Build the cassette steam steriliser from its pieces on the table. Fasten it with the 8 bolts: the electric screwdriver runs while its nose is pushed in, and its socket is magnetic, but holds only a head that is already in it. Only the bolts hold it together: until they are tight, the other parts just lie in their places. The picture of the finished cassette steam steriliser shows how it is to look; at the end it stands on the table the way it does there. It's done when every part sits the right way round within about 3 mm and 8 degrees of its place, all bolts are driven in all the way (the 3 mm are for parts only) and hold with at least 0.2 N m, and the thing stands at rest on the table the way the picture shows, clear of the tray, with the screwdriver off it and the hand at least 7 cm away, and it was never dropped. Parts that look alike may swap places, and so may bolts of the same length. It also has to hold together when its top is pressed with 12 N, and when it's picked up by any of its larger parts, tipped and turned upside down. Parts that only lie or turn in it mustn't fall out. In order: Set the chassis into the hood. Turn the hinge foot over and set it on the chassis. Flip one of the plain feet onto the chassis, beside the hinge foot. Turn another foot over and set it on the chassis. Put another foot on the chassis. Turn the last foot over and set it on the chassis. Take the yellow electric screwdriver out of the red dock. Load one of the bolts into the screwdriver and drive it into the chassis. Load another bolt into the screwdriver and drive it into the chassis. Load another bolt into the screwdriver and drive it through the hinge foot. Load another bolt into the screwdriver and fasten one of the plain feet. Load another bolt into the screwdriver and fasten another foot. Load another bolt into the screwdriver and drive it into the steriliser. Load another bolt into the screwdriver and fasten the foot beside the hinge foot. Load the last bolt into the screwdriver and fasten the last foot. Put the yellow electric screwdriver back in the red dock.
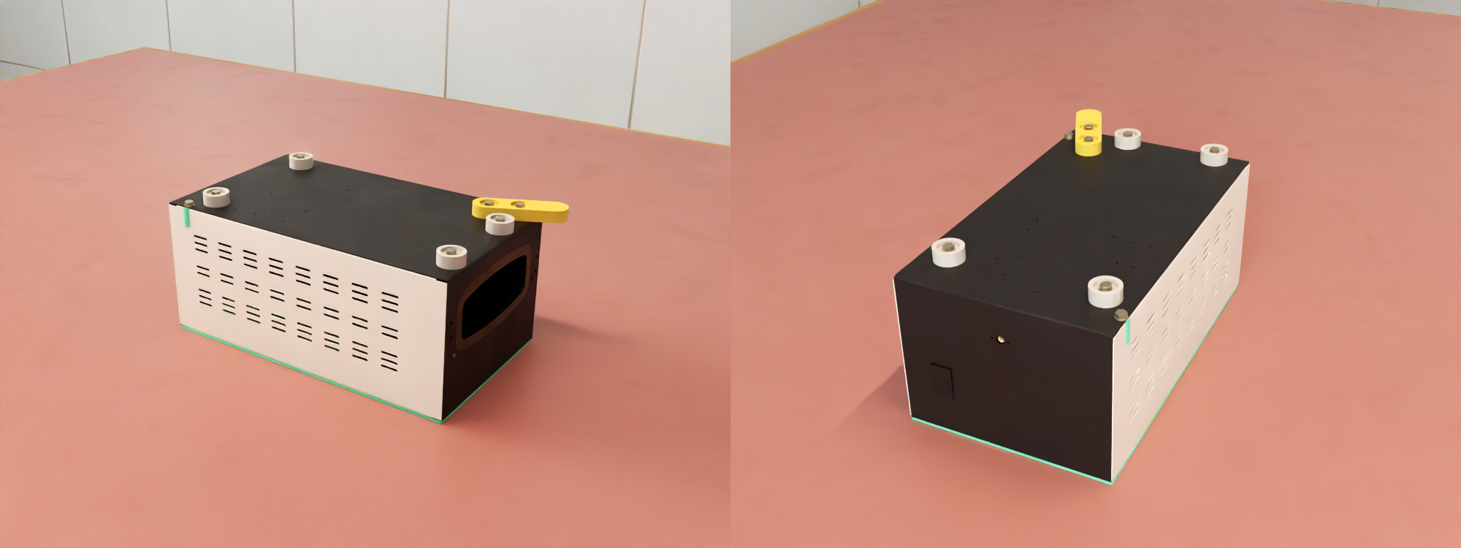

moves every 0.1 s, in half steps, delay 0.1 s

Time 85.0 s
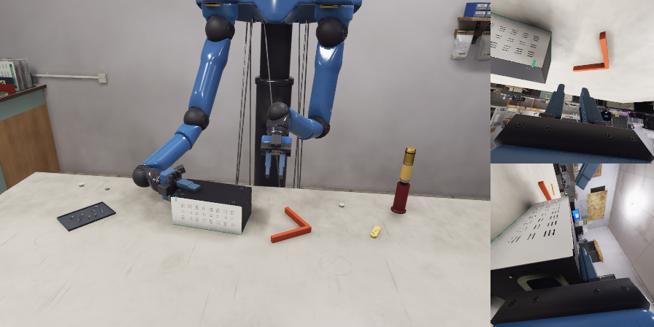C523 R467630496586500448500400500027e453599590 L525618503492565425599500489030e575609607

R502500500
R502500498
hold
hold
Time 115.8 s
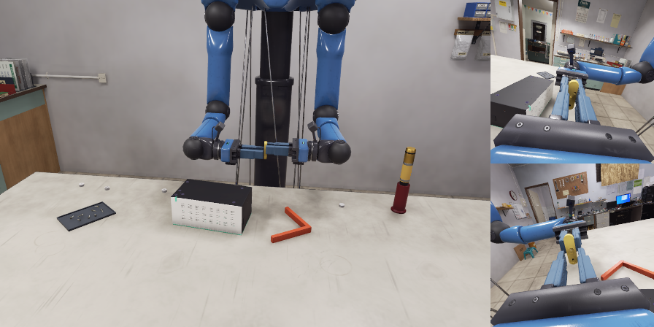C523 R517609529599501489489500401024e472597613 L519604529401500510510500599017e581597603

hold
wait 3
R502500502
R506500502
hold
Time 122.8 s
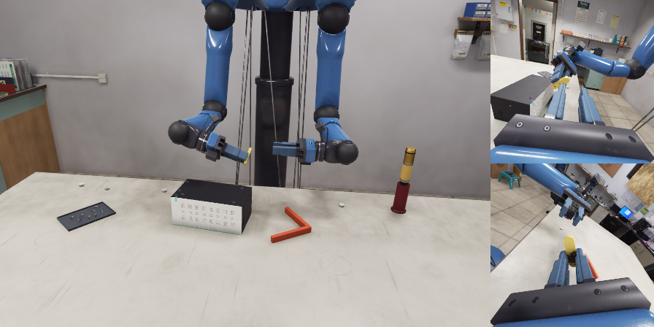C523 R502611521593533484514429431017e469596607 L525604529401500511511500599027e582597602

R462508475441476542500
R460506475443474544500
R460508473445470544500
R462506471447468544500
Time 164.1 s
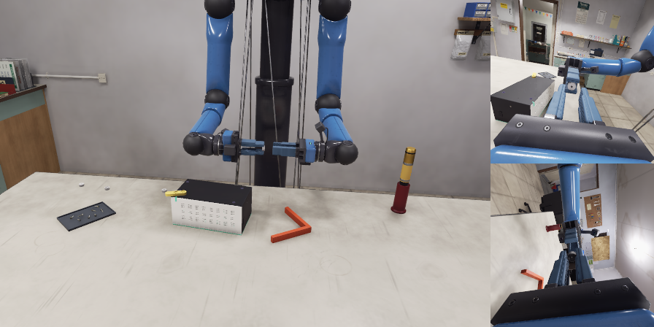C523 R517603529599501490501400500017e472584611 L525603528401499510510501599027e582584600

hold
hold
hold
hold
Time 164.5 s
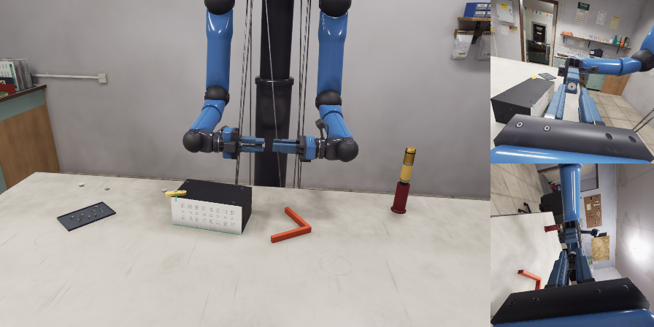C523 R517602529599501490501400500017e472582611 L525601528401499510510501599027e582582600

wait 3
R496500498500500502500
R485504493501500510500
R473510486500498522500
R454516477496494536500
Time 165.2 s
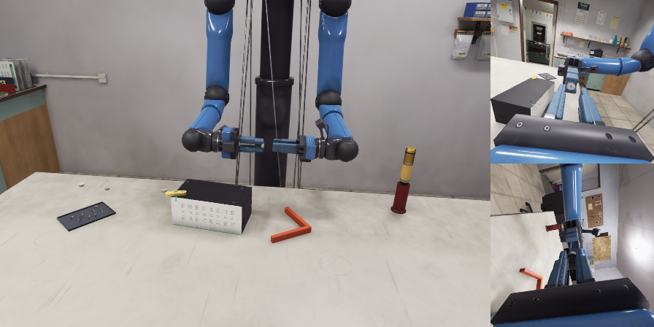C523 R516602528599504490504400500017e472582611 L525601528401499510510501599027e582582600

R436524466497492548500
R421530457498492558500
R413532454497490566500
R409530454497490568500
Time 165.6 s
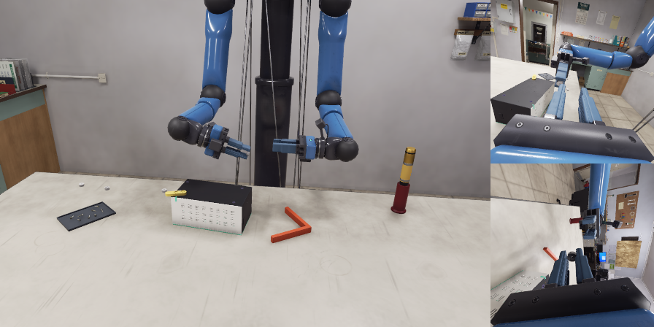C523 R502607521593537494538407503017e468579601 L525601528401499510510501599027e582582600

R407530454497490566500
R405528454497490566500
R403526455497490568500
R403524453497490568500
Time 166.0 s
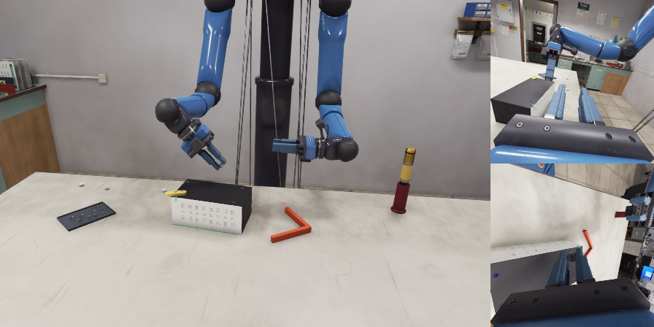C523 R481614511563578499577437510017e464574588 L525601528401499510510501599027e582582600

R405522452497490566500
R413518456496490560500
R425514461496492552500
R446508472497494538500
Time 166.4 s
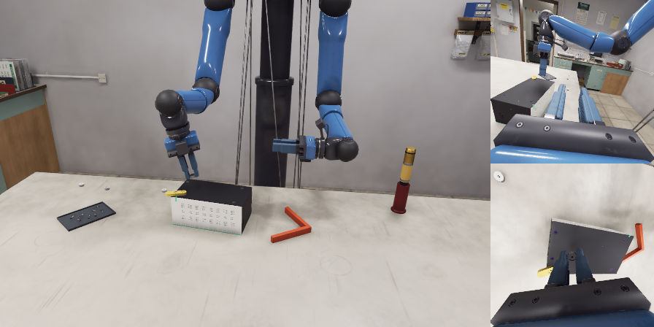C523 R460618501519598500597481517017e465569578 L525601528401499510510501599027e582582600

R469504484498496522500
R488504495499498510500
hold
hold
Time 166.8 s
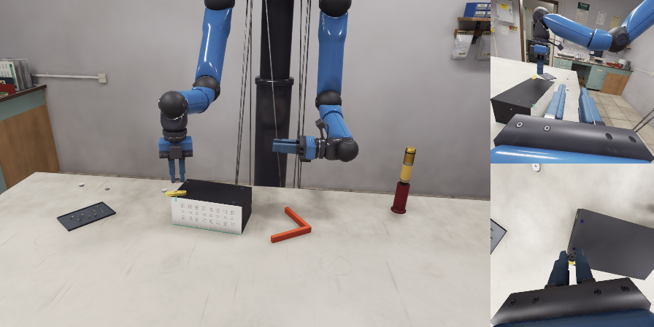C523 R452620496500600499598501520017e466567575 L525601528401499510510501599027e582582600

hold
hold
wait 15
R504508502
R508518501
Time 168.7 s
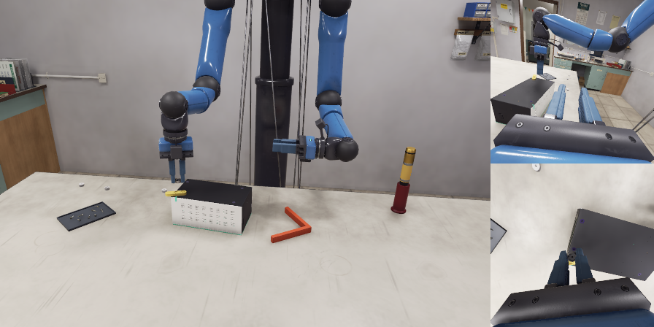C523 R452620496499600499598501520017e466567576 L525601528401499510510501599027e582582600

R508520501
R504518502
R502512502
R502506500
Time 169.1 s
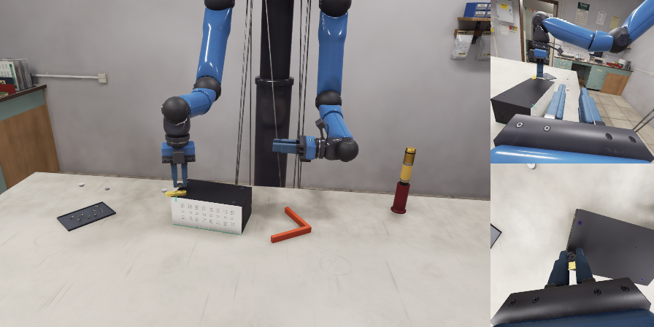C523 R454624497499600499598501520017e466567576 L525601528401499510510501599027e582582600

R502502500
hold
R500500500
hold
hold
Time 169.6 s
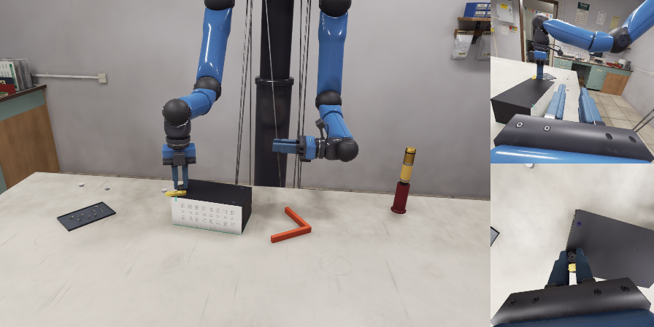C523 R454625497499600499598501520017e466568576 L525601528401499510510501599027e582582600

hold
R496502500
R494506498
R496506498
R500504500
R500504502
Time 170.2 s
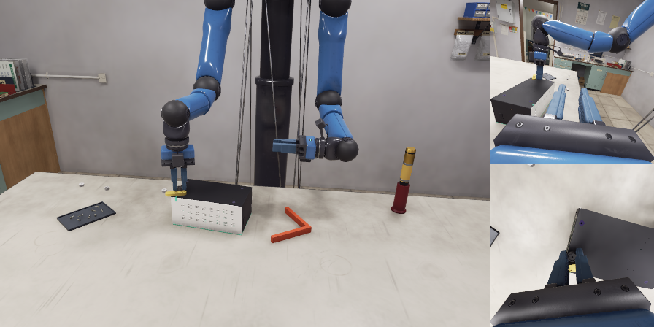C523 R453626496500600499598501520017e466567576 L525601528401499510510501599027e582582600

R500504502
R500504500
R500504500
R500500500
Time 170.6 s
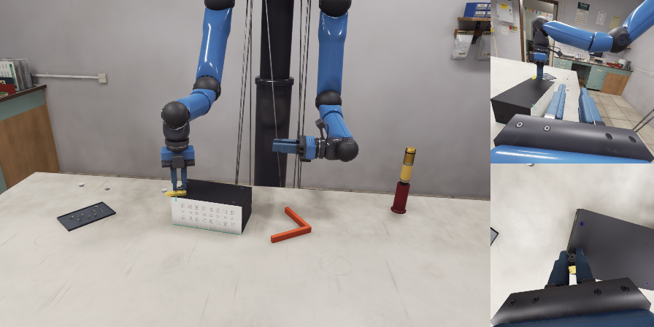C523 R453627497499600499598501520017e466567576 L525601528401499510510501599027e582582600

hold
hold
hold
hold
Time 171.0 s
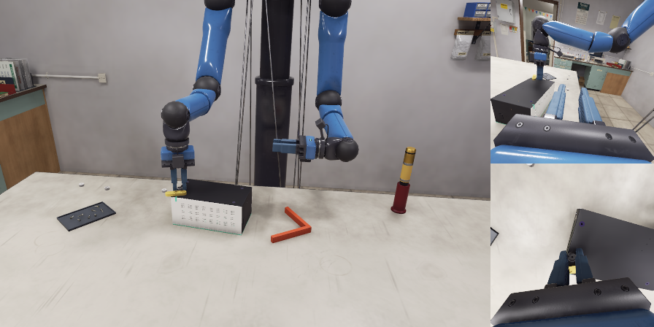C523 R453627497499600499598501520017e466567576 L525601528401499510510501599027e582582600

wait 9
R500500500500500500515
R500500500500500500509
hold
hold
hold
hold
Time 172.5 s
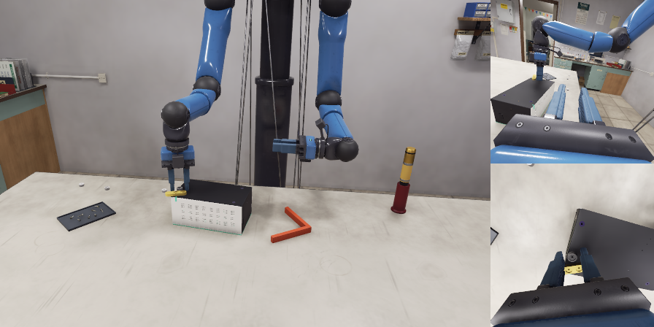C523 R453627497499600499598501520031e466567576 L525601528401499510510501599027e582582600

hold
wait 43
R500496500
R500486500
R498480504500500500508
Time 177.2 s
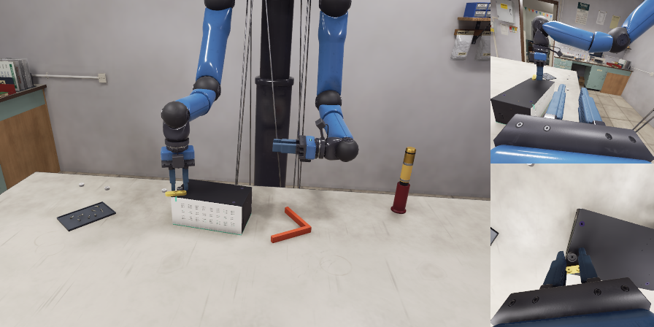C523 R453627497499600499598501520026e466567576 L525601528401499510510501599027e582582600

R491480515500502500500
R482488527500506500500
R471504546500512500500
R462522563500516500500
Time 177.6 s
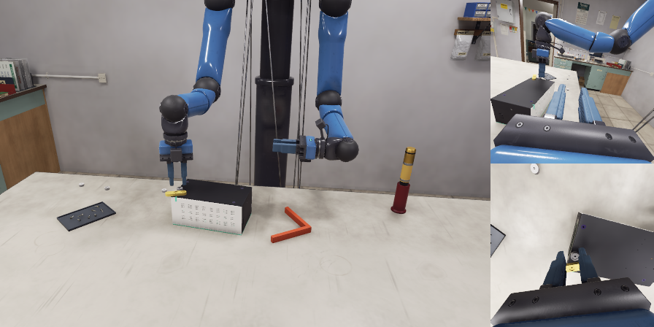C523 R451623500499600499598501518033e466569579 L525601528401499510510501599027e582582600

R455536573502516500500
R451542578502518500500
R451546578500518500500
R451544574500518502500
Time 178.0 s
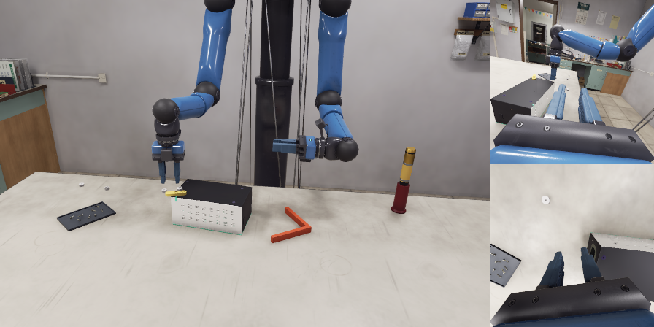C523 R441630515500600499600500505034e464576592 L525601528401499510510501599027e582582600

R455540569500516502500
R464532559500514500500
R475520542500510500500
R486512525
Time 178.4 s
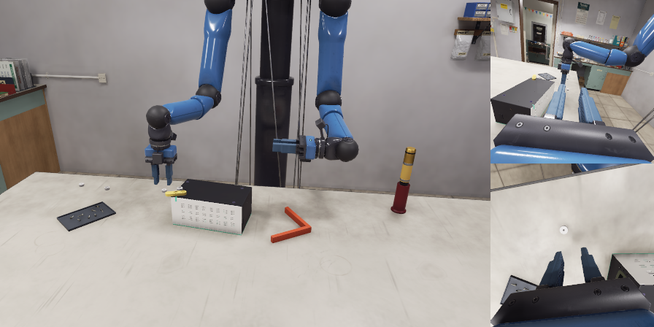C523 R431639530499600499600501493034e464580604 L525601528401499510510501599027e582582600

R493504511502502500500
hold
hold
hold
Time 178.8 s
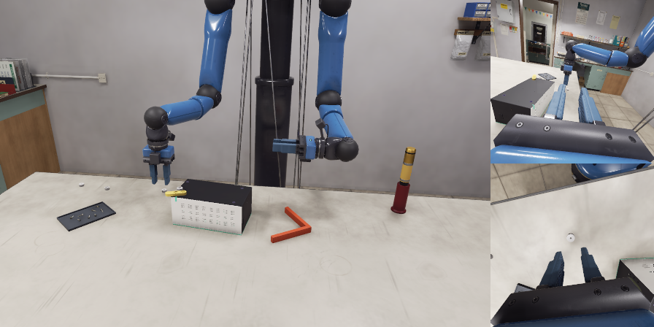C523 R429640534500600500600500490034e464580605 L525601528401499510510501599027e582582600

hold
hold
hold
hold
hold
R500500500
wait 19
R500502502500500500496
R501506508
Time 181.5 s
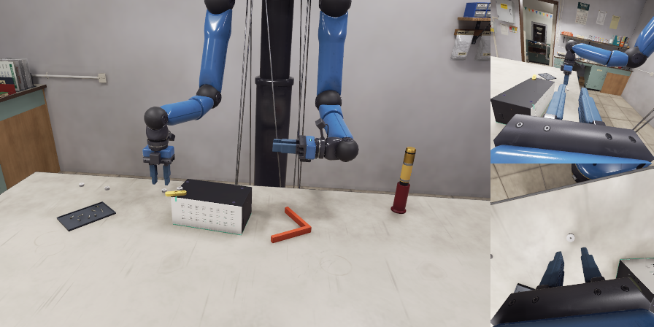C523 R429640534500600500600500490034e464580605 L525601528401499510510501599027e582582600

R501512514
R503522520
R504528522
R503528520
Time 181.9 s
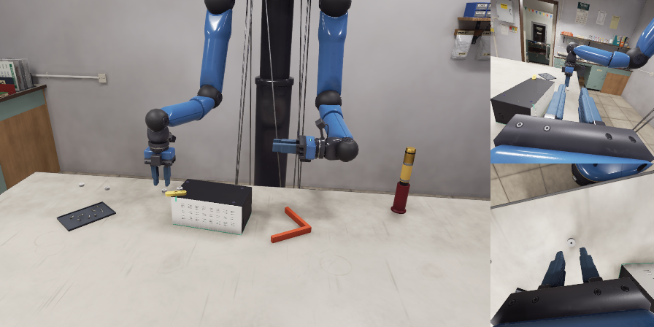C523 R430643536500600500600500490030e465581608 L525601528401499510510501599027e582582600

R503526516
R501518508
R500510502
hold
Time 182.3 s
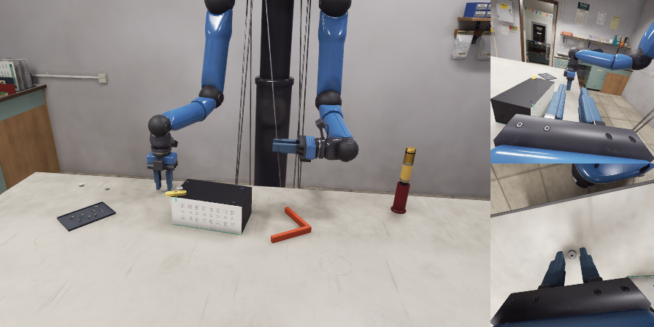C523 R430649540500600500600500490030e466581610 L525601528401499510510501599027e582582600

hold
hold
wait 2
R500502500
R500508502
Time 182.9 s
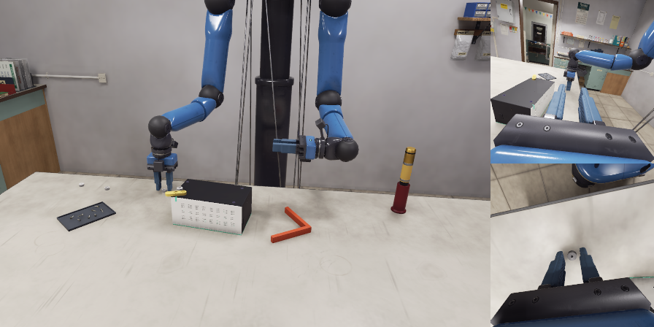C523 R430650540499600500600501490030e466581610 L525601528401499510510501599027e582582600

R500508502
R500506502
R500504500
hold
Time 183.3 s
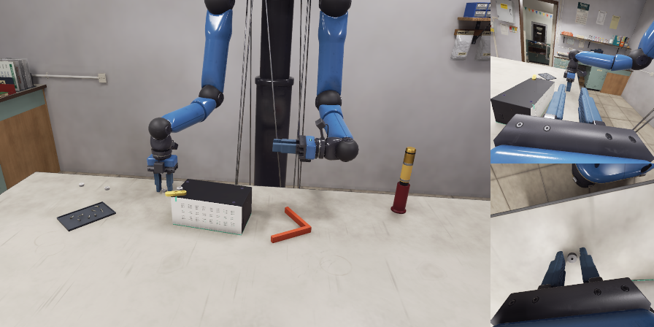C523 R430651540500600500600500490030e466581610 L525601528401499510510501599027e582582600

R500502500
R500504500
hold
R500500500
hold
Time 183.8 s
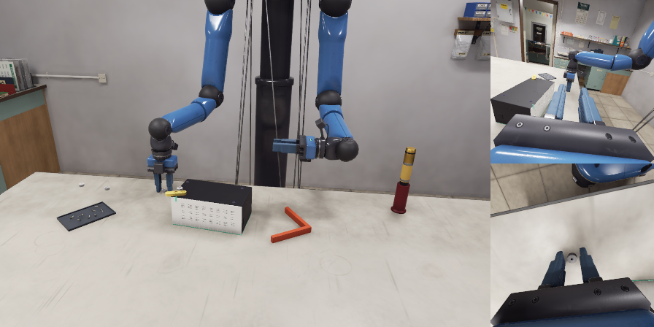C523 R430651540500600500600500491030e466581610 L525601529401499510510501599027e582582600

hold
hold
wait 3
R500496500
R500492500
